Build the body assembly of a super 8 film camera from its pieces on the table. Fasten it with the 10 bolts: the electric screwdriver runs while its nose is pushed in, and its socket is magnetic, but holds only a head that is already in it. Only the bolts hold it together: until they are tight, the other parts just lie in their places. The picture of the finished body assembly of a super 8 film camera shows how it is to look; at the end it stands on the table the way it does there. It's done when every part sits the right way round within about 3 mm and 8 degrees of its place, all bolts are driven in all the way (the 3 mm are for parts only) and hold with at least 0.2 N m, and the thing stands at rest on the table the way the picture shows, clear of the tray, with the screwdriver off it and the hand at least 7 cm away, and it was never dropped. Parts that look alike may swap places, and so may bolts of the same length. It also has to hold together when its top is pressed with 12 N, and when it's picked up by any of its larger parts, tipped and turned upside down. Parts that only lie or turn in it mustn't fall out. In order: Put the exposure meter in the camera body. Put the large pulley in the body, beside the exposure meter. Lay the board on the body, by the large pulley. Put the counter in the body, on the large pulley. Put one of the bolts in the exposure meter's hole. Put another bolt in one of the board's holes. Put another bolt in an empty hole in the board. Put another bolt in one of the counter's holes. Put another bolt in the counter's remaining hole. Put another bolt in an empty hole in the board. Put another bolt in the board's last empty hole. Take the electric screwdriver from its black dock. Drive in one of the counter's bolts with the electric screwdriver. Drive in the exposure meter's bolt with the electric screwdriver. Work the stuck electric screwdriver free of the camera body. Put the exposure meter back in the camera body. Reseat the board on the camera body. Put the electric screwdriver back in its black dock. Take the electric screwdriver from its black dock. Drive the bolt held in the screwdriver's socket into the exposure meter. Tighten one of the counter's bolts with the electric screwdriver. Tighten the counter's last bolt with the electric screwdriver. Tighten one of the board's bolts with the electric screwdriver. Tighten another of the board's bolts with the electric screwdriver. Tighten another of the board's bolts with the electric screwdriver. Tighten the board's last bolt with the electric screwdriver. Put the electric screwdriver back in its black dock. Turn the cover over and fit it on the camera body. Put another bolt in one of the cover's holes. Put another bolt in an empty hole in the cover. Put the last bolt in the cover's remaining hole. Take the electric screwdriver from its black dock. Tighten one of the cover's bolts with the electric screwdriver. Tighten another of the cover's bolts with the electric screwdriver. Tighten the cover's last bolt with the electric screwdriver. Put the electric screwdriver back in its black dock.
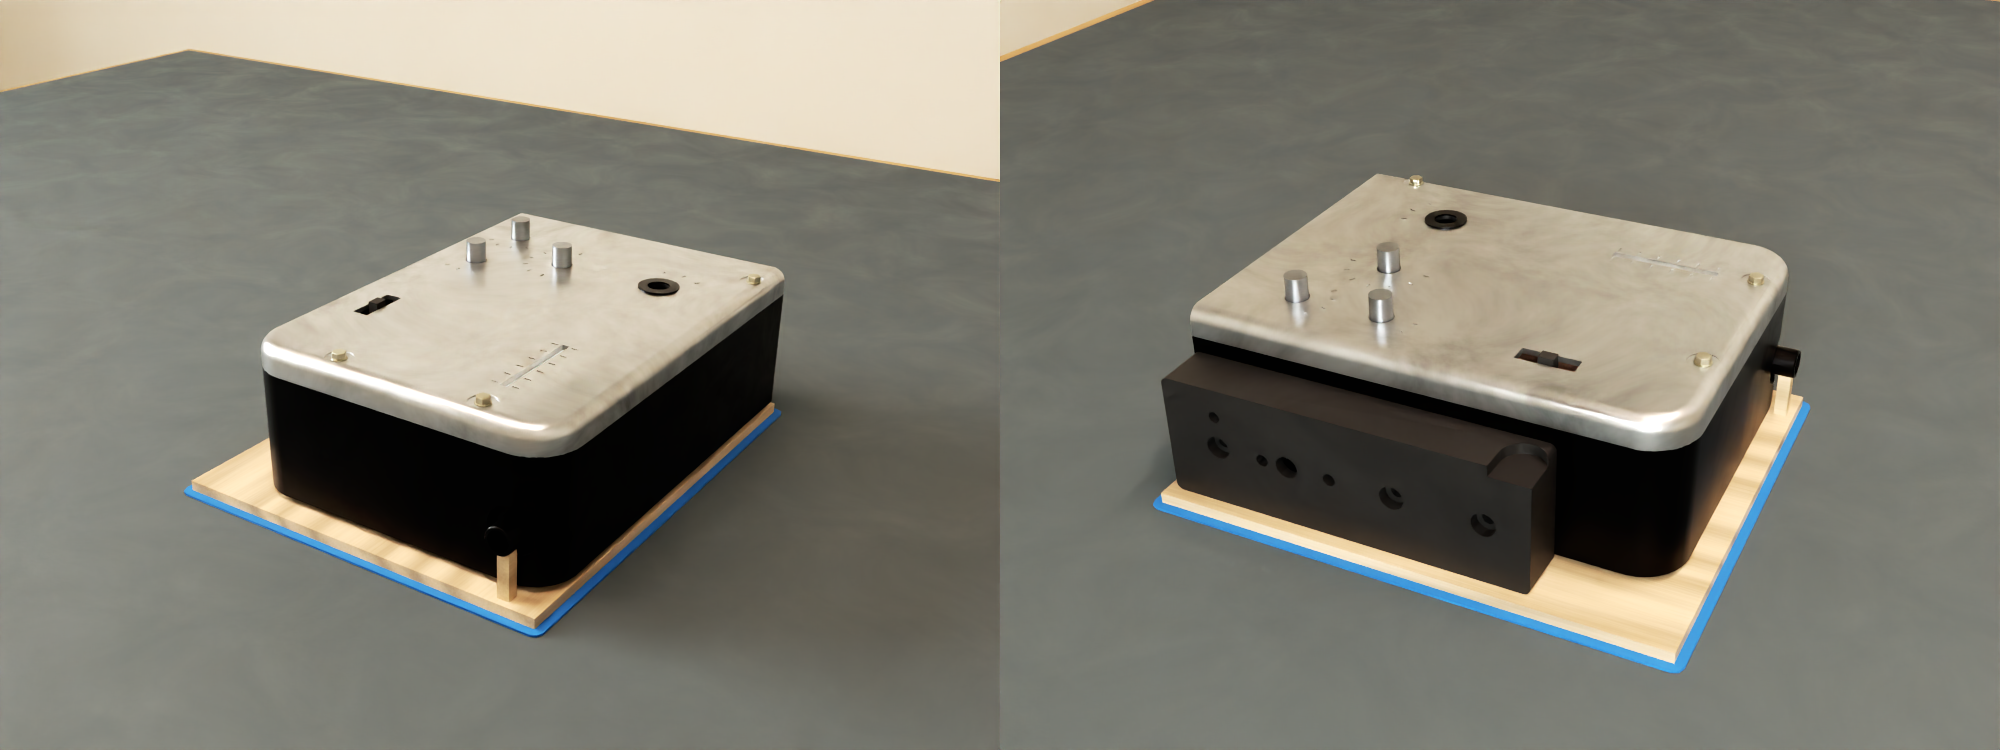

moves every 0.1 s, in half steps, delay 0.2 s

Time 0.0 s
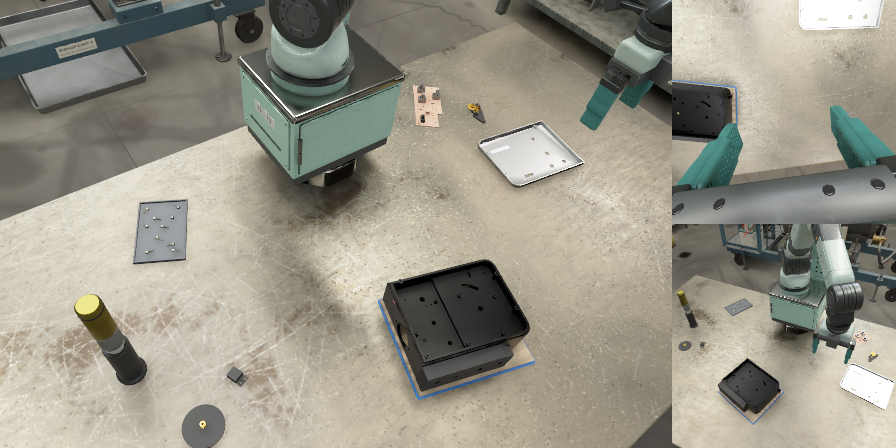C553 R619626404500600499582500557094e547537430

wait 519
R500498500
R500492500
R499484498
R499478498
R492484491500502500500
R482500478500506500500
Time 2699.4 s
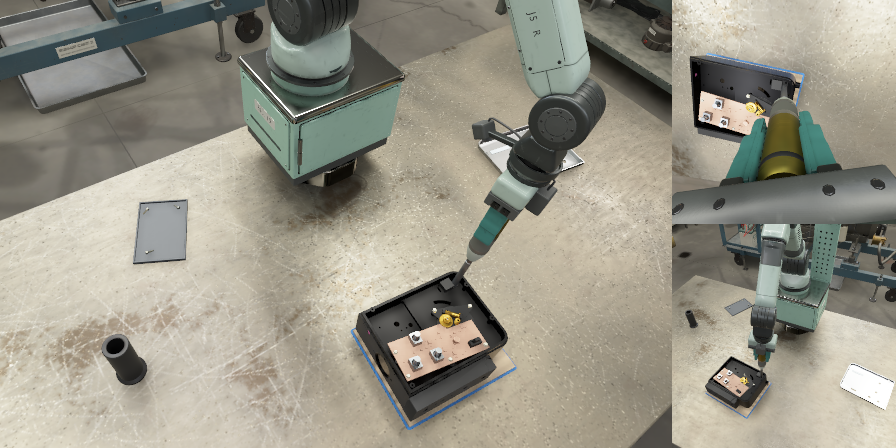C553 R572655365489599494564512576033e538540410

R493500504499500494500
R492500505497498492500
R493498504497498492500
hold
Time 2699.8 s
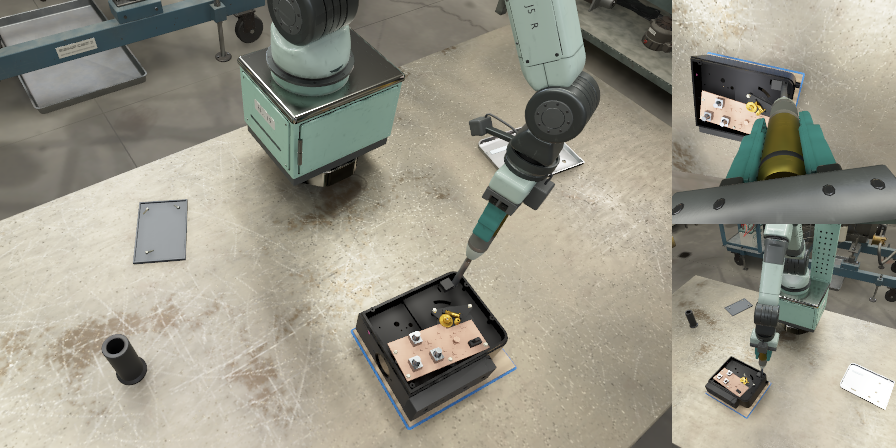C553 R571655366491599492564512576033e537538411

hold
R505500504498500501500
R508502505498500504500
R508500505498500504500
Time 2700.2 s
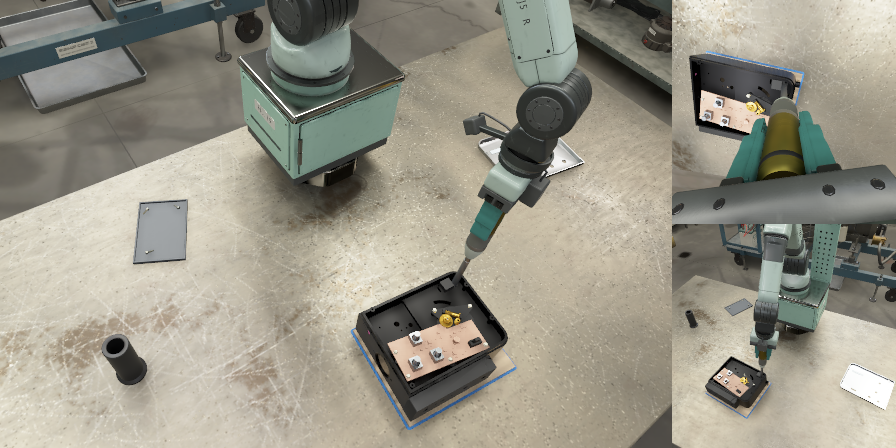C553 R570654366493599491564512576033e535537412

R507500503499500503500
R507502503
R501500502
R499498503499498498500
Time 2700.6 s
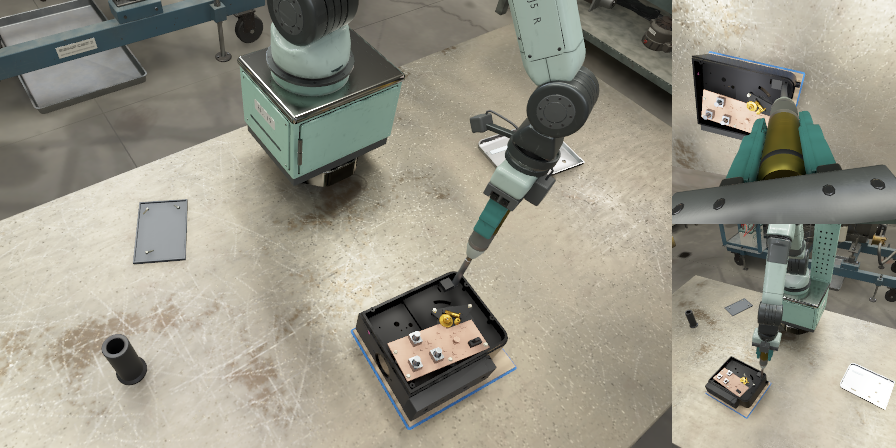C553 R572654366489599490564515576033e537538413

R496498500501500494500
R493498500501500494500
R494502499501500494500
R498498501
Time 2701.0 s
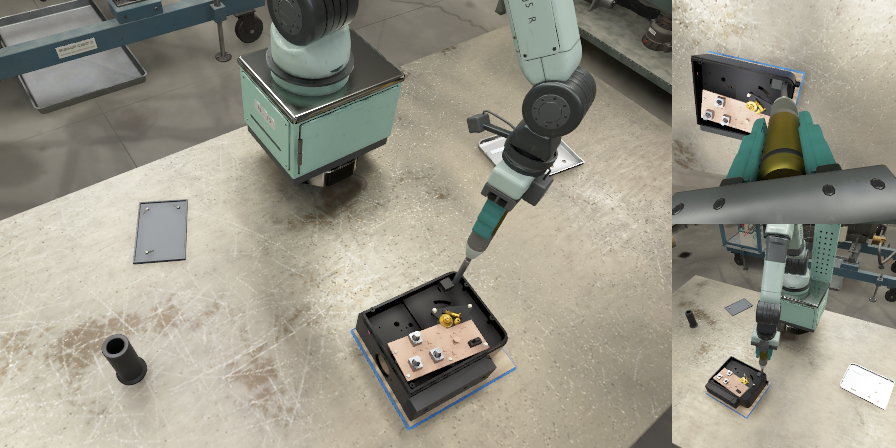C553 R571654366492599490564513576033e536537413

hold
R505500504499500503500
R507500503499500503500
R507500503499500503500
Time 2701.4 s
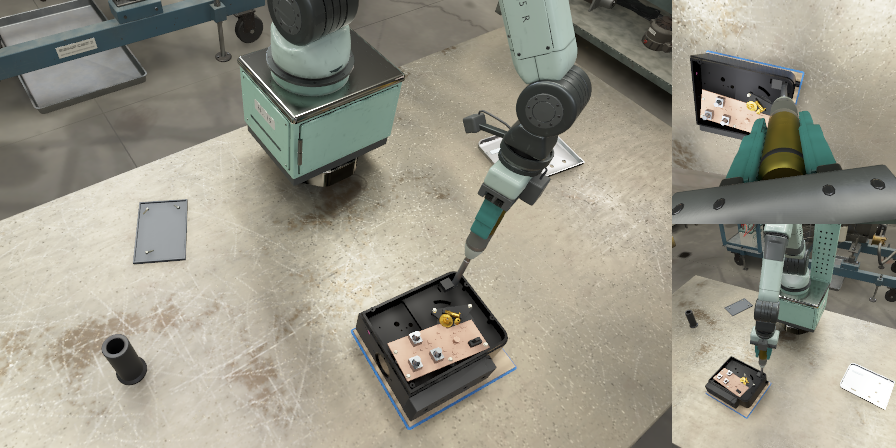C553 R570654366493599490564512576033e535537412

hold
hold
R501498502
hold
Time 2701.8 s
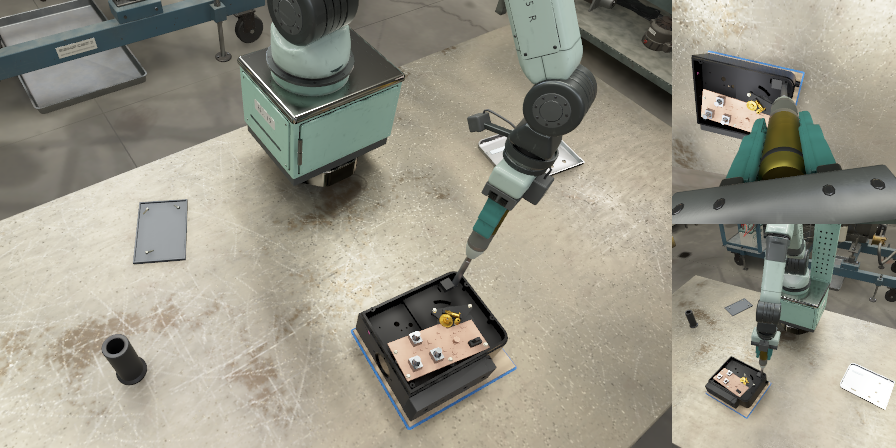C553 R571654366491599490564514576033e536537413

hold
hold
hold
R502500503
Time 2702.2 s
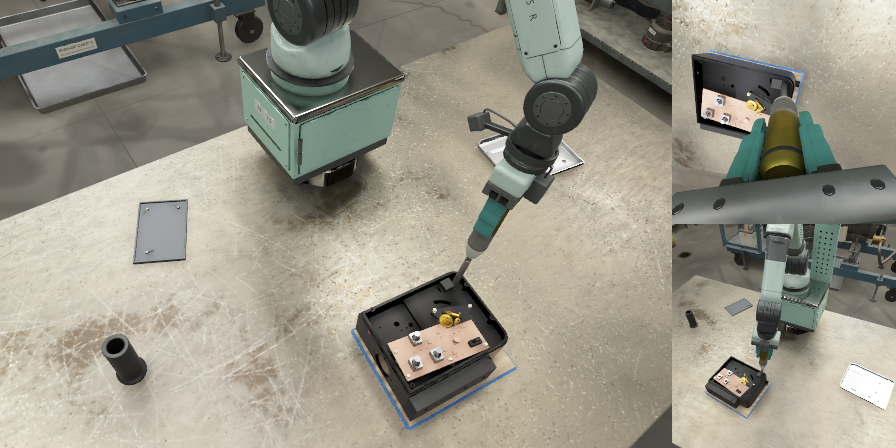C553 R571653366491599490564513576033e536537413

hold
hold
hold
hold
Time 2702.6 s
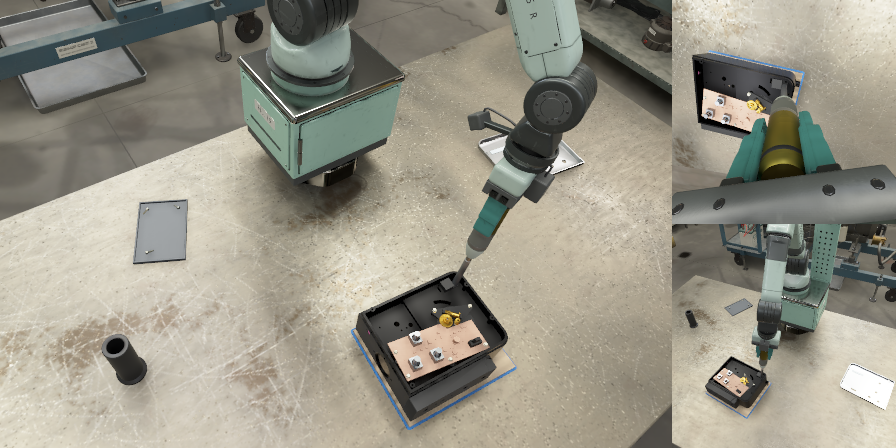C553 R571653366491599489564514576033e536537413

hold
hold
R501502502500500500500
R501504502
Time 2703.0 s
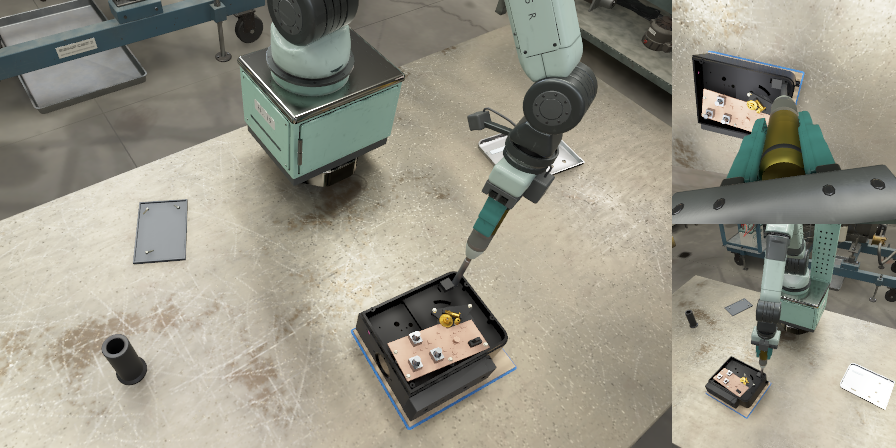C553 R571653366491599490564514576033e536537413

hold
R500502500
R501502502
hold
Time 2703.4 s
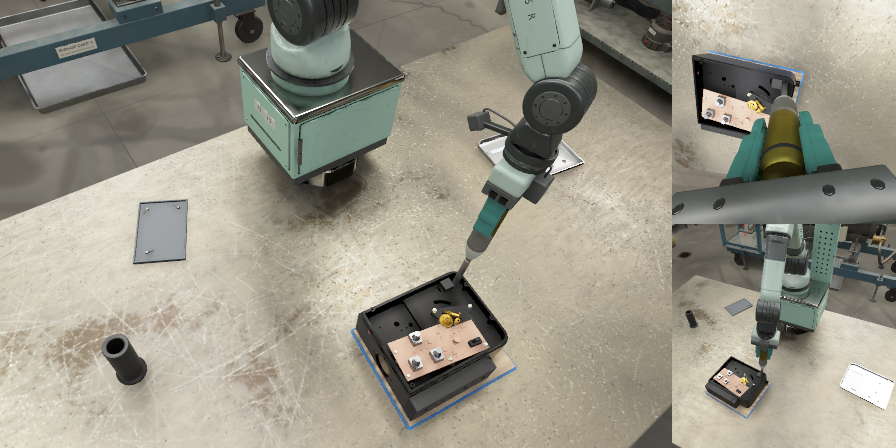C553 R571653366492599490564513576033e536537413

R501502502
R504502507497500502500
R505502508495500503500
R501500506
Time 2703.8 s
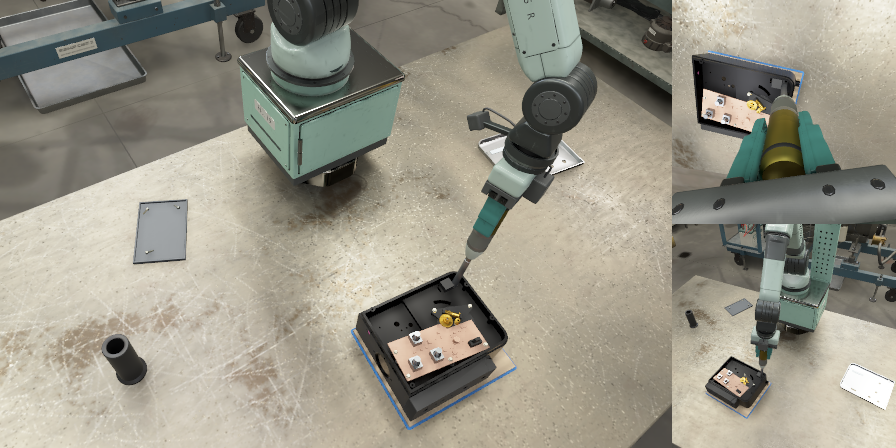C553 R571653366491599489564514576033e535537413

R497502502501500497500
R490500499501500494500
R489500497502500492500
R490498499502500492500
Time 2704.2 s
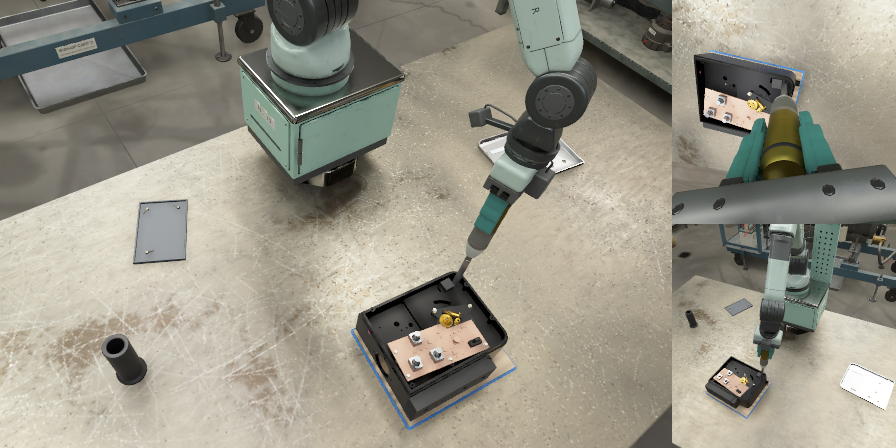C553 R571653367491599487564516575033e536536415

R493498500501500494500
R494500499
R498500501
R503500505498500501500
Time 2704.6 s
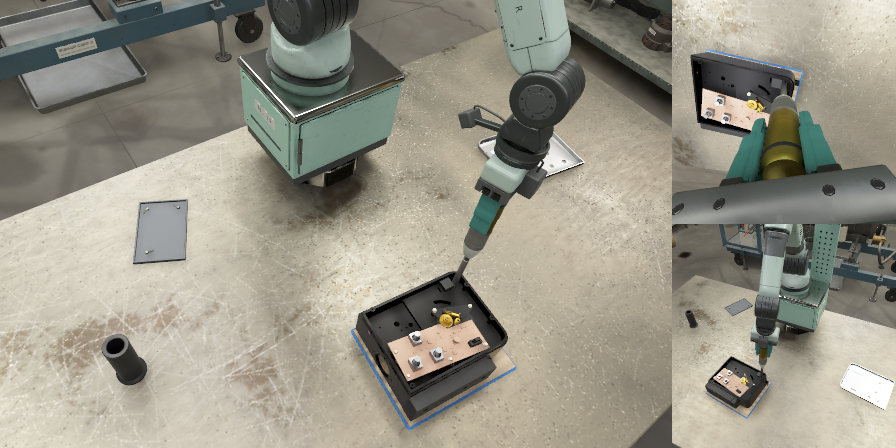C553 R569652367496599489565511576033e532535414

R506500506498498504500
R508500505498500504500
R506500506496500505500
R503500505
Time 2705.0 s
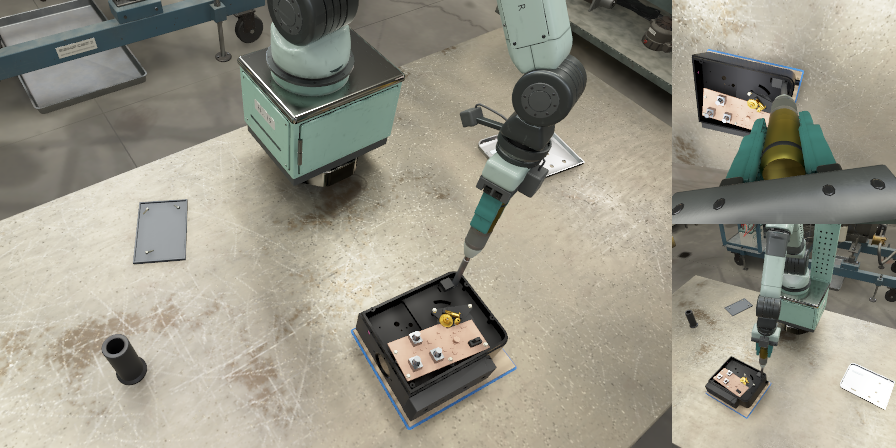C553 R570652367494599487564514576033e534535415

hold
R497500499502500499500
R492498495504500495500
R492498495506500494500
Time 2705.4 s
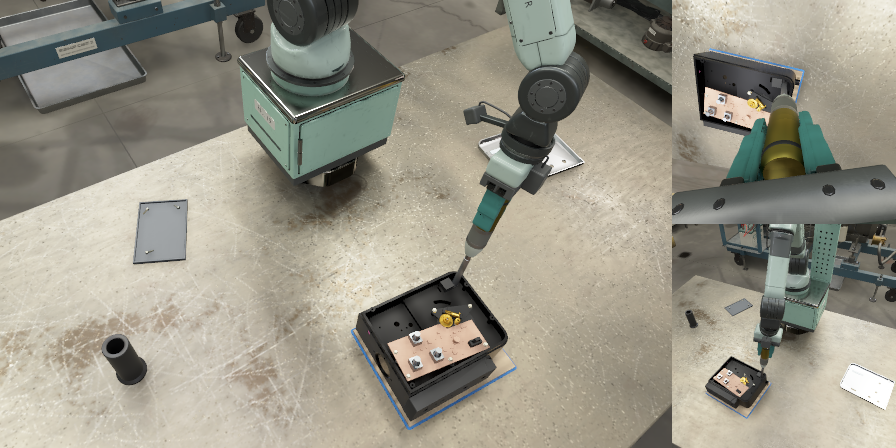C553 R571652368493599486564515575033e535535416

R494498499
R498502501502500499500
R501500502
R504498502499500503500
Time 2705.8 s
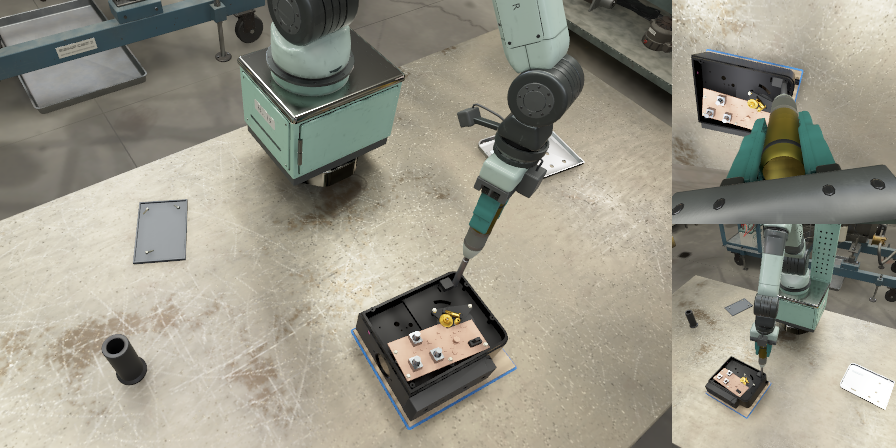C553 R569651367497599488564511576033e532535414

R506500506
R505500504499500503500
R501500502
hold
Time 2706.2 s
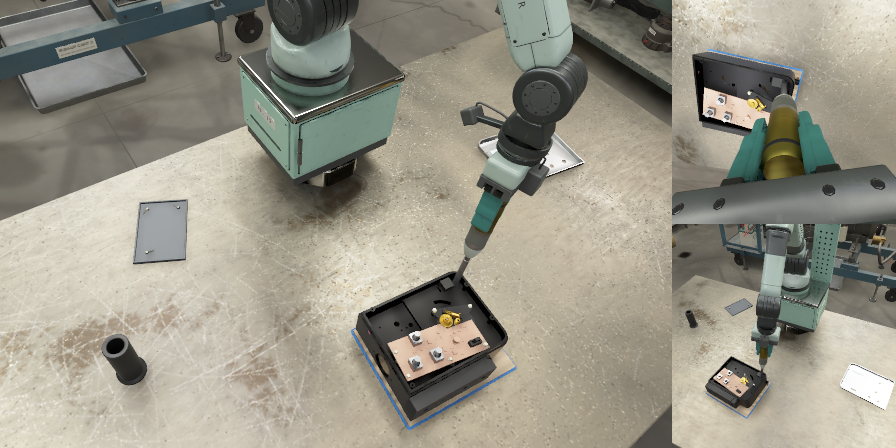C553 R570651367495599487564513575033e533535415

hold
R499500503
R499498503
hold
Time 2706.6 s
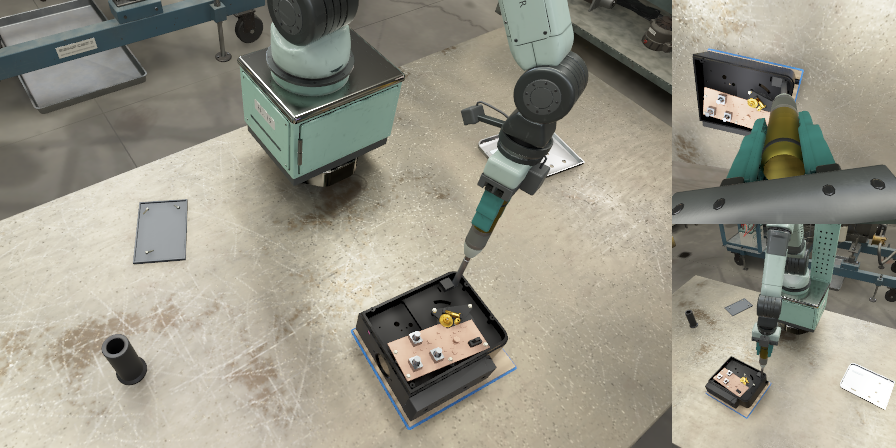C553 R570651367495599487564513575033e533535416

hold
R501500502
hold
hold
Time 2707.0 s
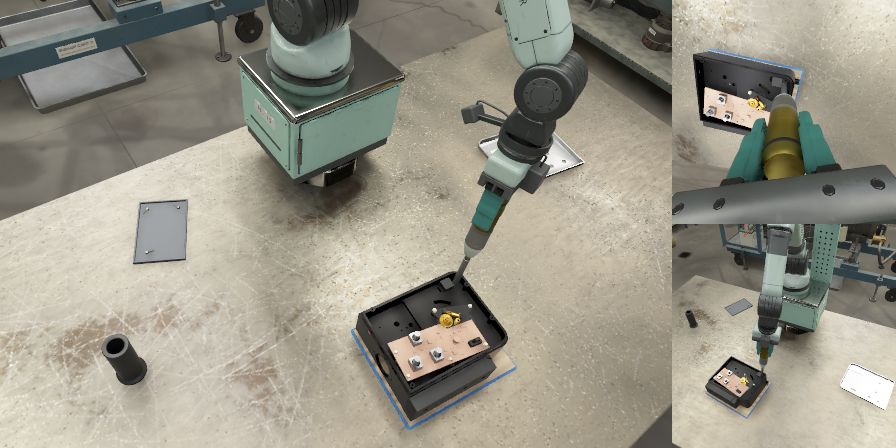C553 R570651368495599487564514575033e533534416

hold
hold
hold
hold
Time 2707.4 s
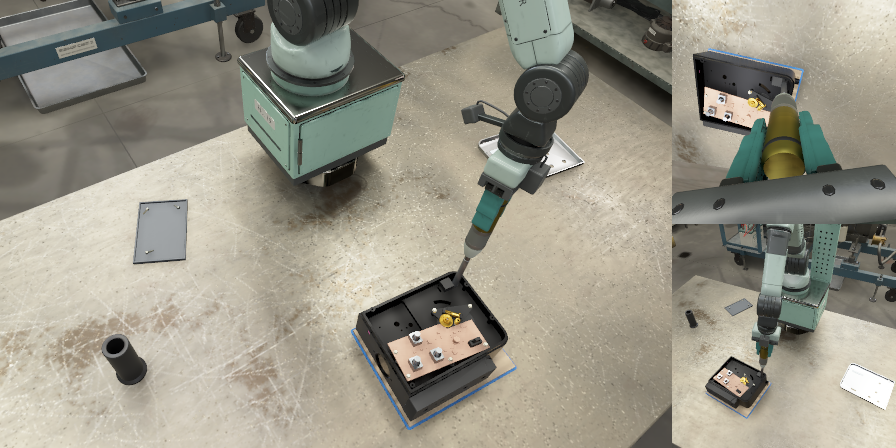C553 R570651367495599487564513576033e533534416

hold
R499504503
hold
hold
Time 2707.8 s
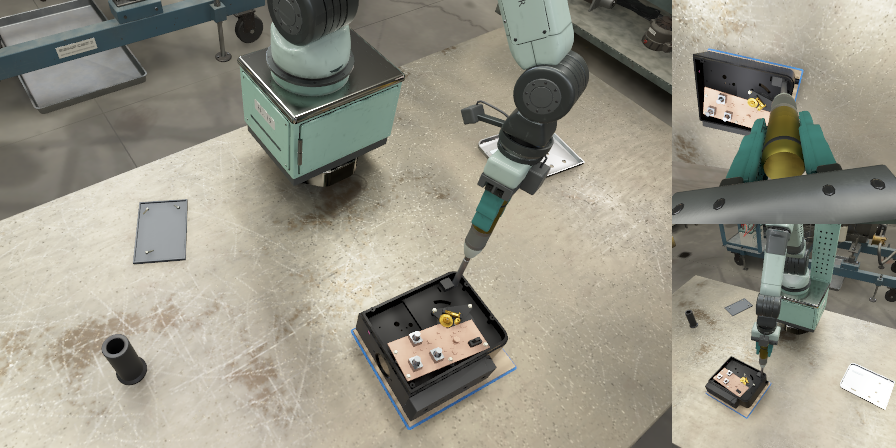C553 R570651367495599487564513575033e533534415

hold
hold
R502500496505500504500
R508500490510502508500
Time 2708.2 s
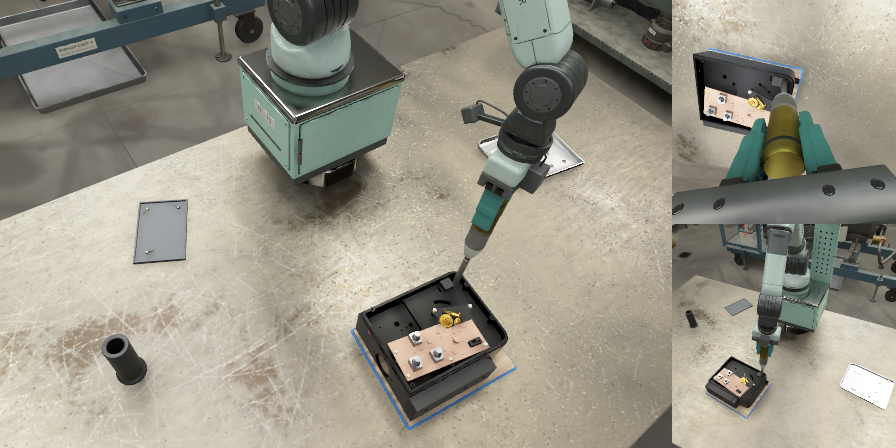C553 R570651368495599487564513575033e533534416

R511502488511502510500
R508500486511500507500
R507502489509500506500
R504500491508500502500
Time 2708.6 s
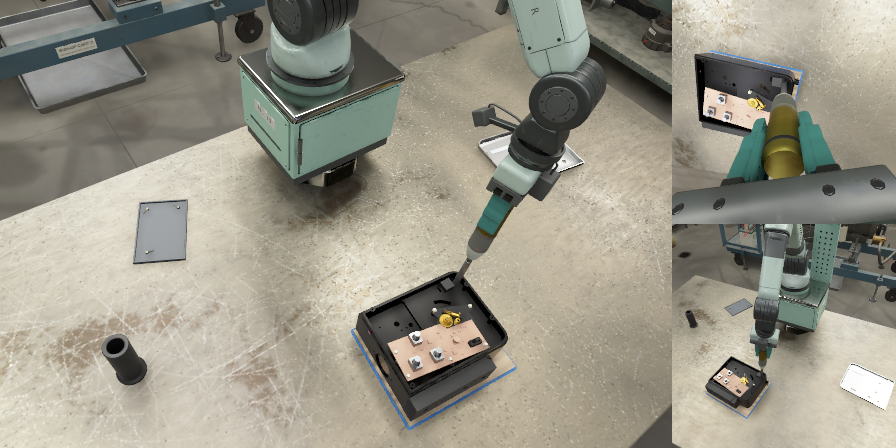C553 R572650365491599492564512576033e535536413

R502500492507502500500
R503498493506502501500
R501498494507500500500
hold
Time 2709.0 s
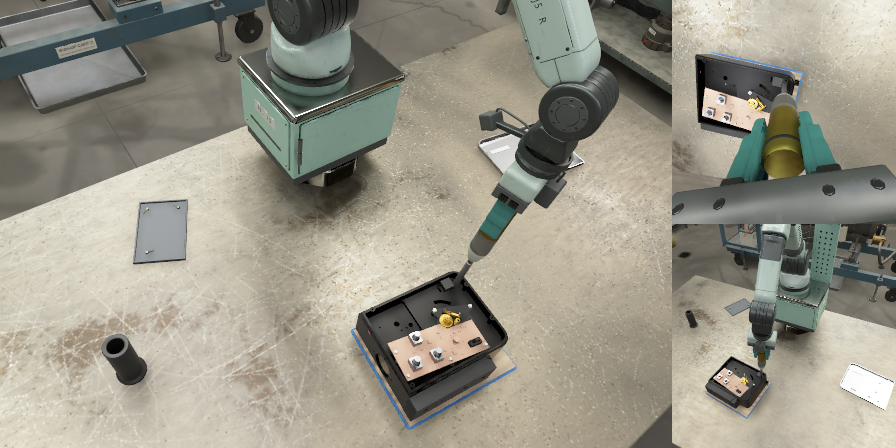C553 R572650364489599496564510576033e536538410

R502500496
R507500496505502504500
R510500494506502506500
R512500493506500506500
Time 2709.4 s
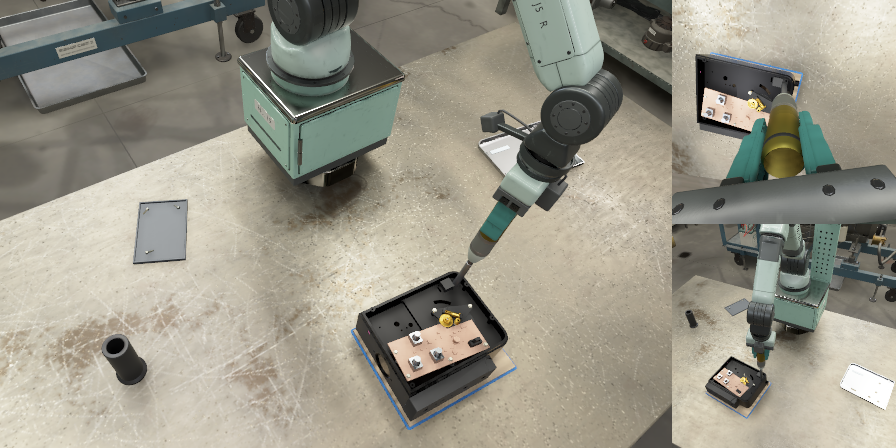C553 R572650363489599498564508577033e535539409

R508500495505502504500
R507500496
R502498496
R497498502501500497500
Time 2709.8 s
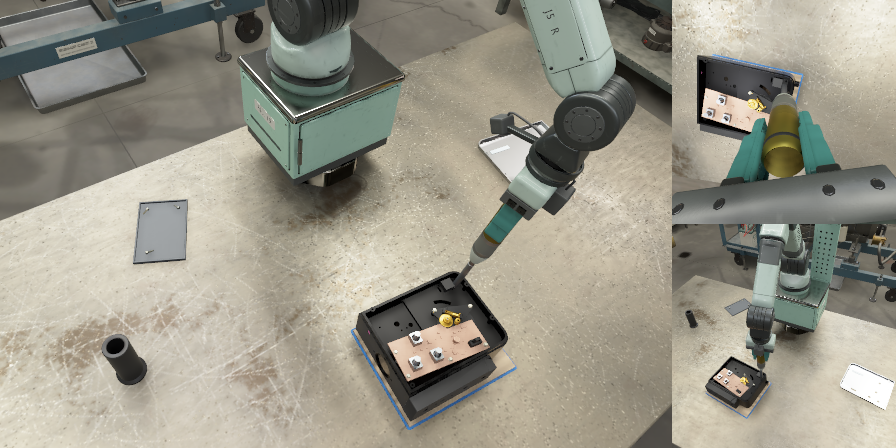C553 R574650362485599500564509577033e538541408

R493498504499500494500
R493498504499502494500
R495498503
R497498502
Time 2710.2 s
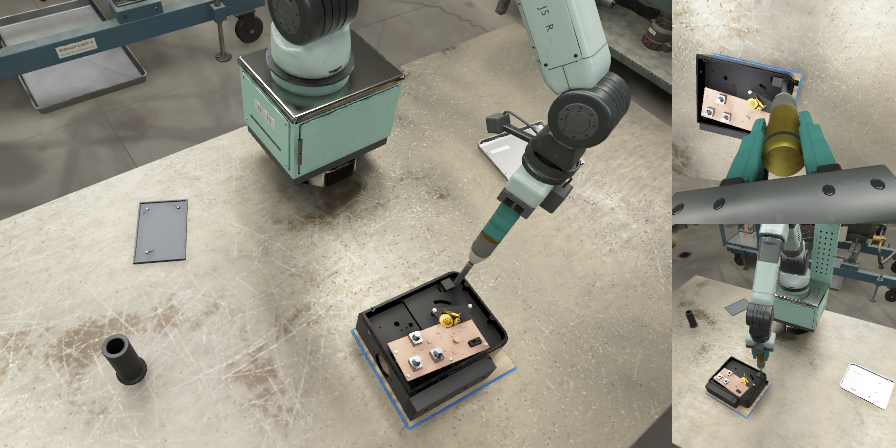C553 R573649363488599499564509577033e536540408

R501498497
R507498496505500504500
R507498493
R506500499
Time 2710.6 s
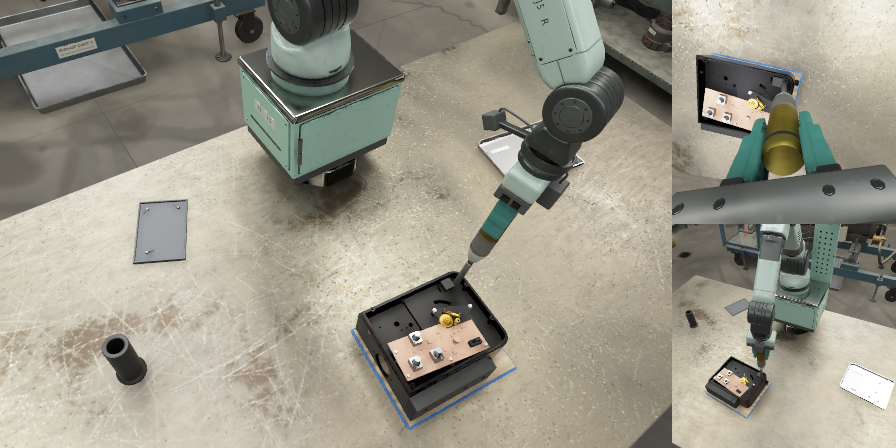C553 R573649363489599499564508576033e536539409

R506498501
R503498498503500501500
hold
hold
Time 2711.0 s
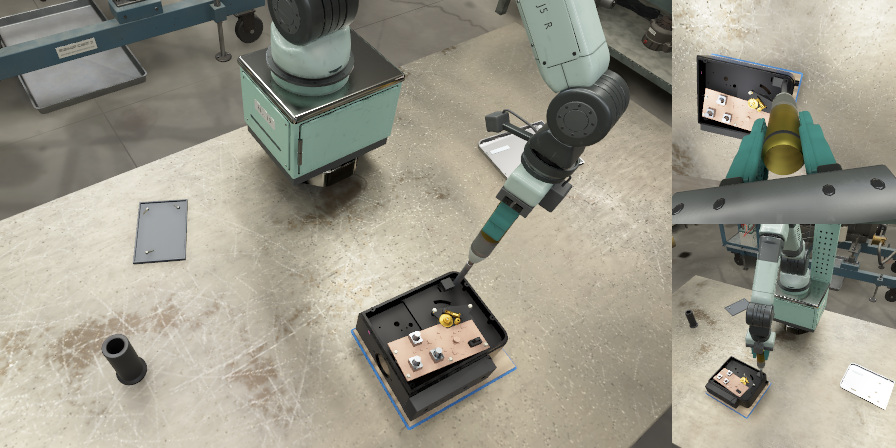C553 R573649363488599499564509576033e536539409

hold
hold
hold
hold
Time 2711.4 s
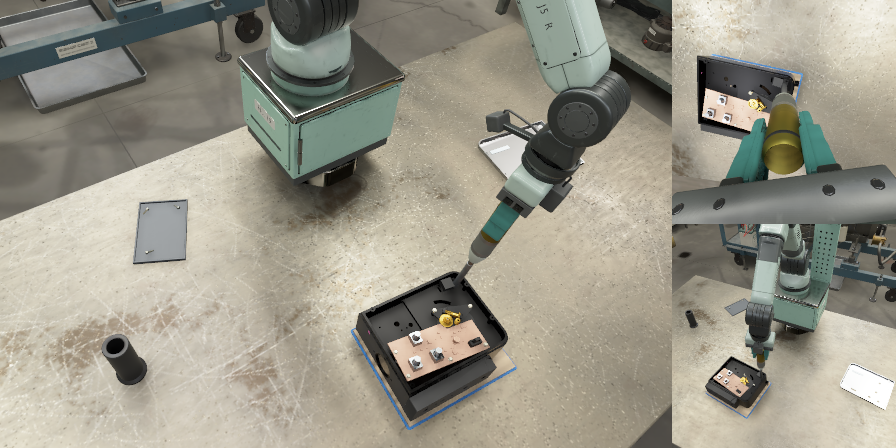C553 R573649363487599499564509576033e536540408

hold
hold
hold
hold
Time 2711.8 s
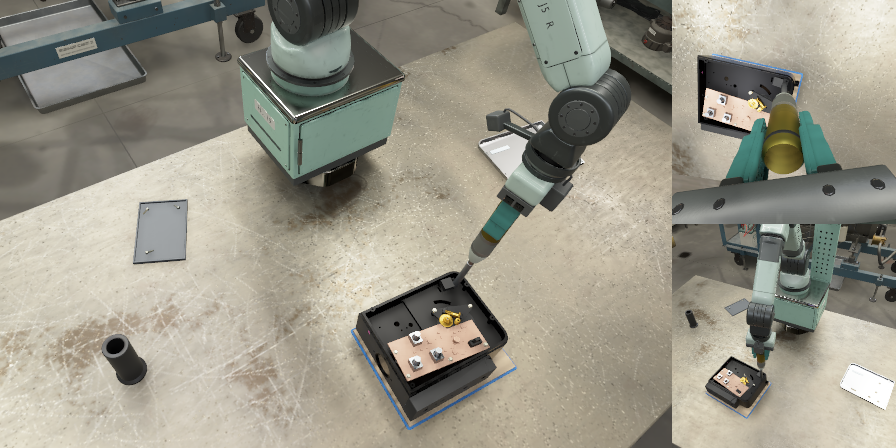C553 R573649363487599499564509577033e536539409

hold
R503500498
hold
hold
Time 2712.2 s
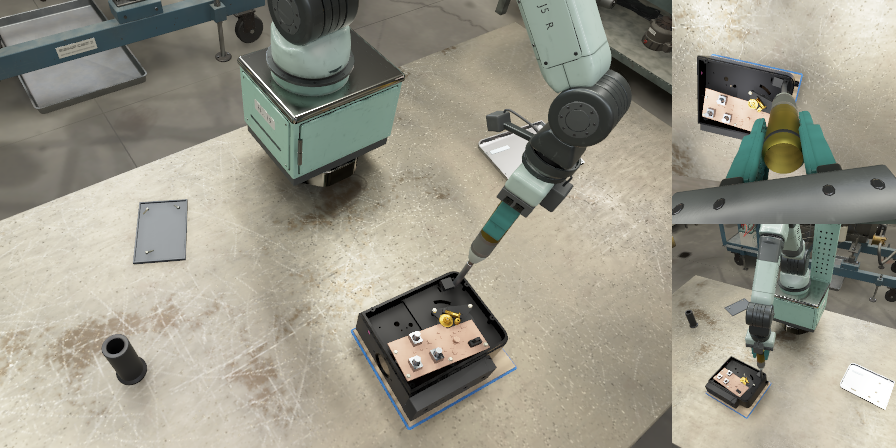C553 R573649363487599500564509576033e536540408

hold
hold
hold
hold
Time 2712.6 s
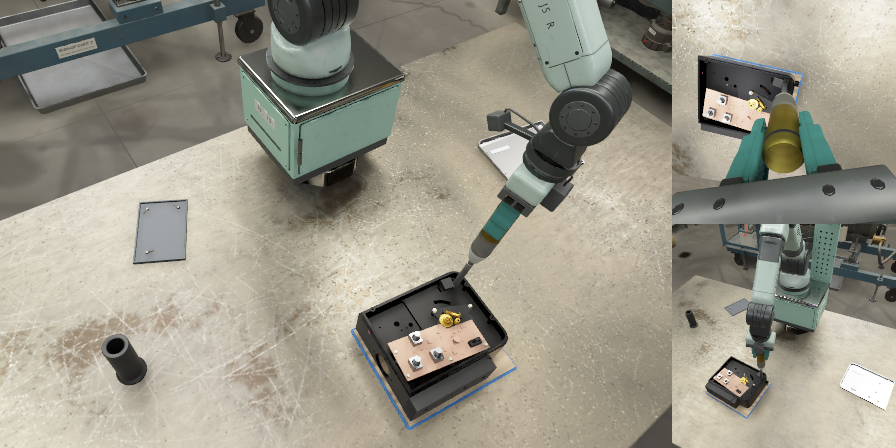C553 R573649363487599499564509577033e536540409

hold
R506500501498500501500
R507500507494500501500
R504500510493500500500
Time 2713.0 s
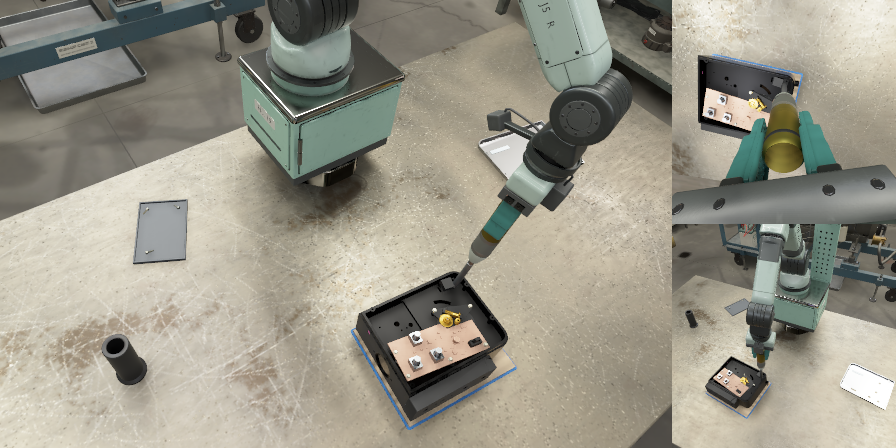C553 R573649363487599499564509576033e536540409

R501498509494500499500
R499498510493500497500
R495498508494498494500
R490496506496500490500
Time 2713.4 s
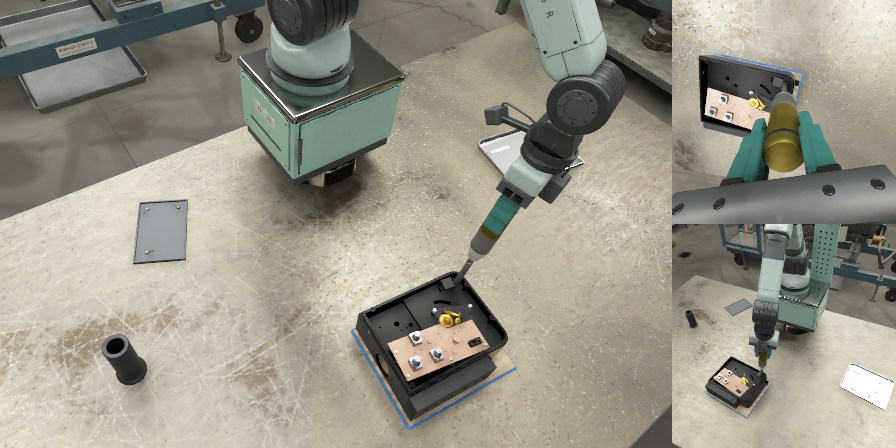C553 R573649365487599494564513576033e536538412

R490498506496500490500
R493498504496500493500
hold
R503498501500500500500
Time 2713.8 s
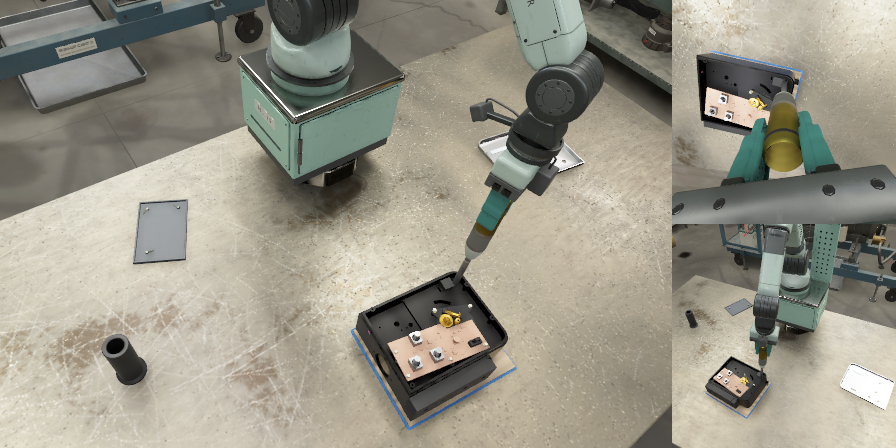C553 R571648366493599491564512576033e533535414

R508498502499500503500
R509500504499500506500
R511500507497500507500
R507500503498500504500
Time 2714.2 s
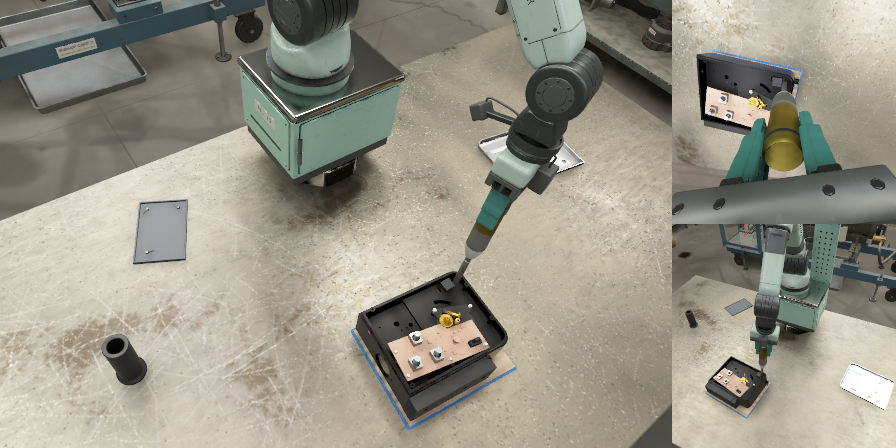C553 R572648367491599489564514576033e534535415

R503500501
R500498500500500500500
R497498499499500498500
R493498497501502494500
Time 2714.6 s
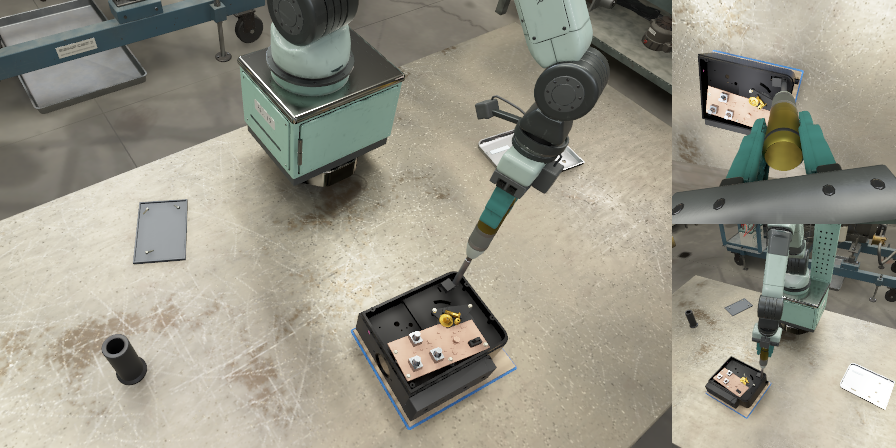C553 R572648367490599489564515576033e535535415

R492498498501500494500
hold
R497498499
R501498502
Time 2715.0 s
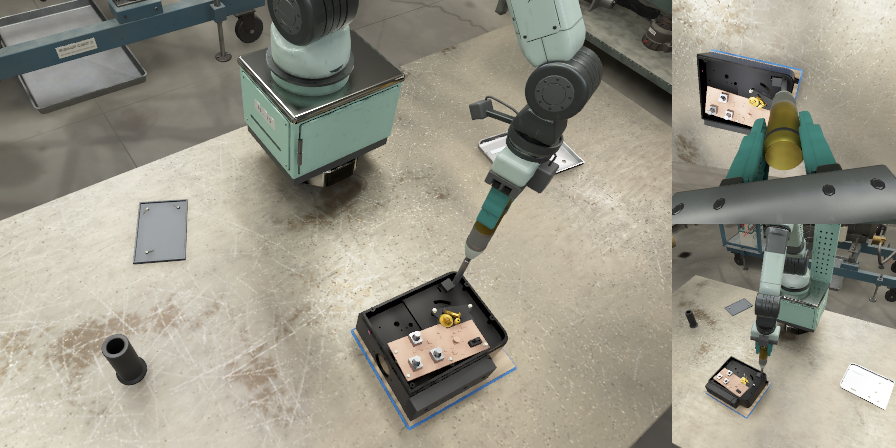C553 R571648367494599490564512576032e532534415

R507500503498500504500
R507502503
R505500504
hold
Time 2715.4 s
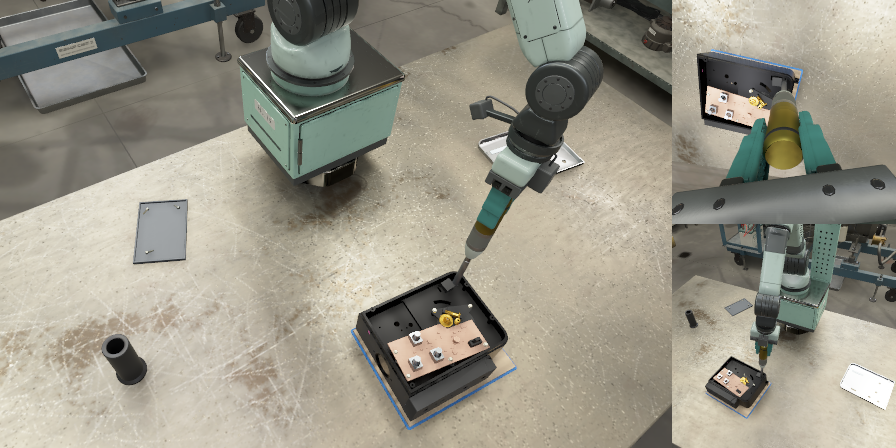C553 R571648367492599489564513576033e533535415

hold
R500498500
hold
hold
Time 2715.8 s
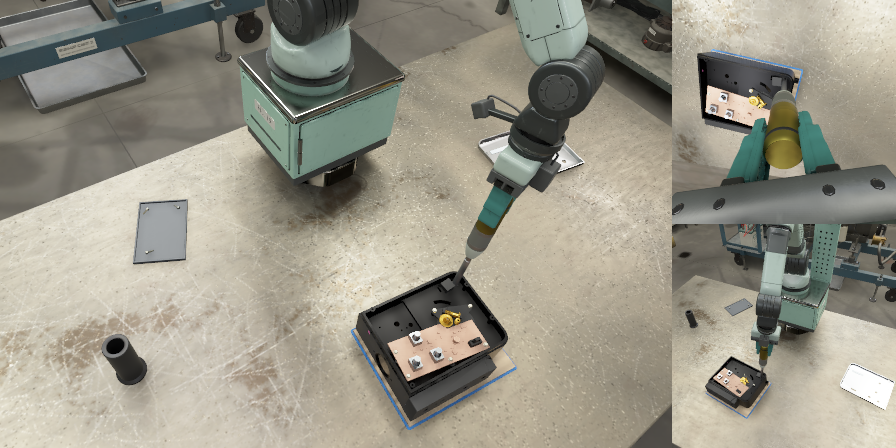C553 R572648367492599489564513576033e533535415

hold
hold
hold
R501500502501500502500
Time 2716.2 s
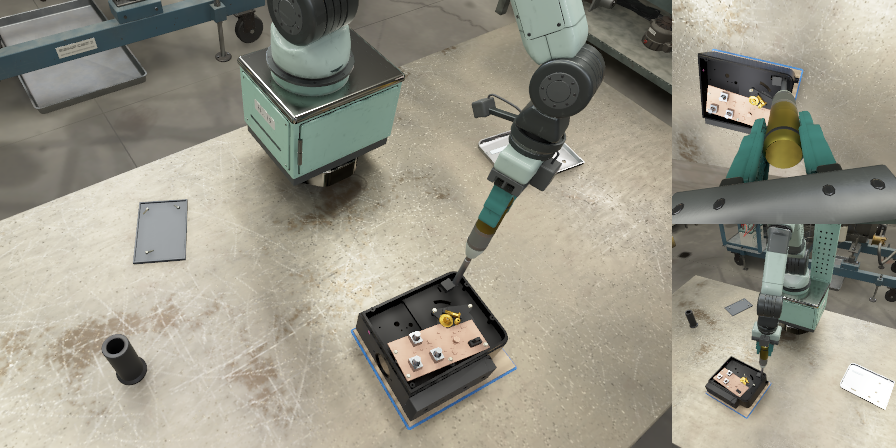C553 R572648367492599489564513576033e533534416

hold
hold
hold
hold
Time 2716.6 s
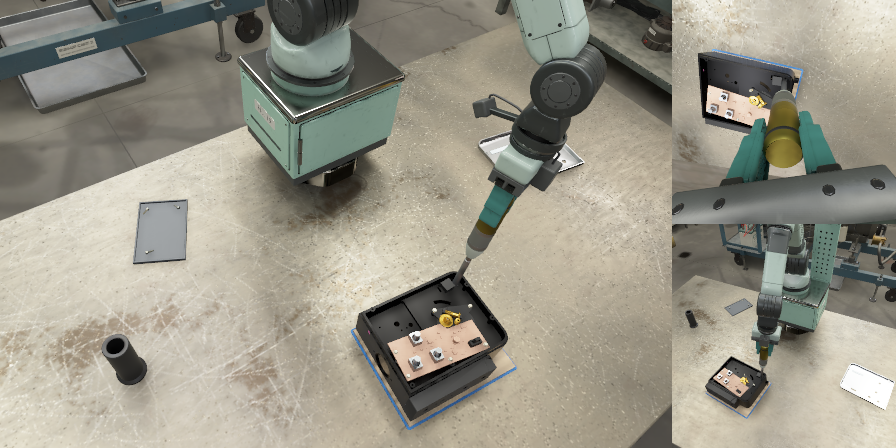C553 R572647367492599489564513576033e533535416

hold
hold
hold
hold
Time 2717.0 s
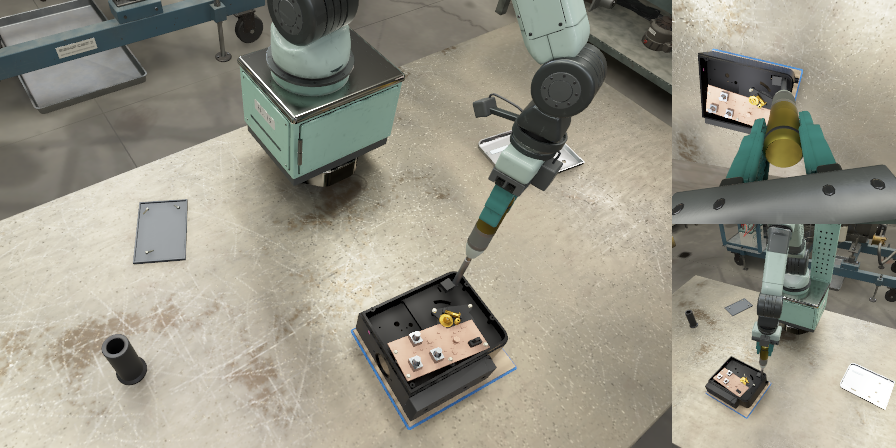C553 R572647367492599489564513576032e533535416

hold
hold
hold
hold
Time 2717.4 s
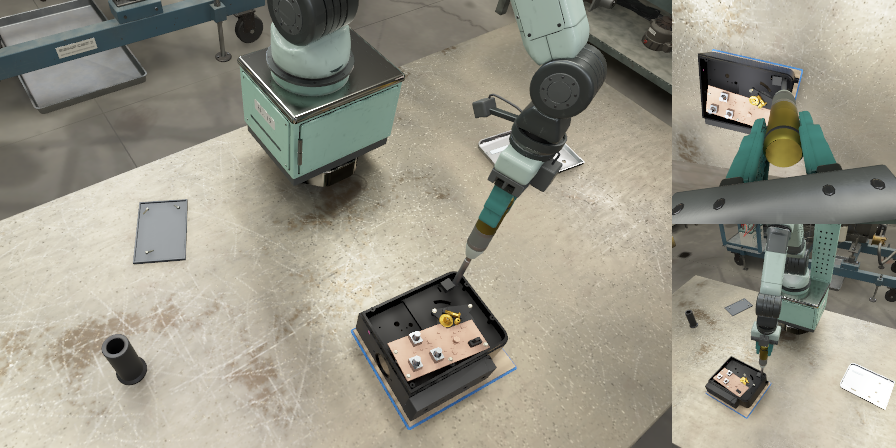C553 R572647367492599489564513576033e533535416

R500504500
R499500498503500501500
R499498494504500500500
R496498490506500499500
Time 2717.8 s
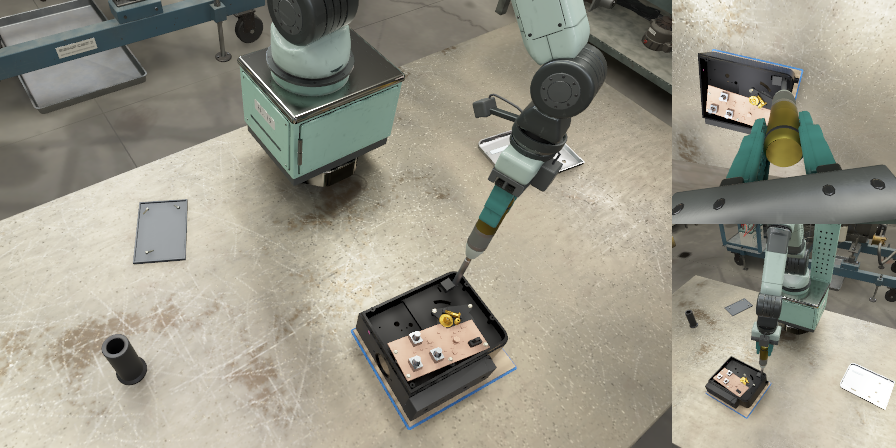C553 R572647367492599489564513576033e533535416

R497498492506502499500
hold
hold
R499500498502500499500
